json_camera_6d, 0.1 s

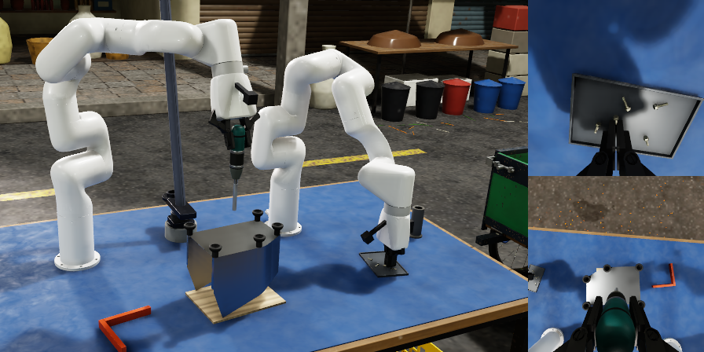R -63 -90 1542, 15 99 1, -86 13 -49, 34. L 373 243 1901, -5 94 34, -42 -33 85, 2. Camera 882, 5 -94 -34
{"right": {"position": [-0.063, -0.090, 1.542], "rotation": [0.485, -0.062, -0.872, -0.862, 0.133, -0.489], "gripper": 0.034}, "left": {"position": [0.373, 0.243, 1.901], "rotation": [-0.907, 0.101, -0.408, -0.418, -0.325, 0.848], "gripper": 0.002}}

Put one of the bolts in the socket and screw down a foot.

{"right": {"position": [-0.061, -0.095, 1.543], "rotation": [0.506, -0.065, -0.860, -0.849, 0.141, -0.510], "gripper": 0.000}, "left": {"position": [0.373, 0.241, 1.901], "rotation": [-0.907, 0.101, -0.409, -0.418, -0.328, 0.847], "gripper": 0.000}}
